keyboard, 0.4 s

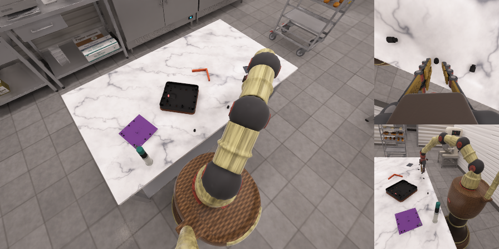R 418 939 769, 0 100 0, 37 0 93, 30. Base. Camera 983, 0 88 48, 100 0 0

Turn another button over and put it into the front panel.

> a1 f12 s2 x21
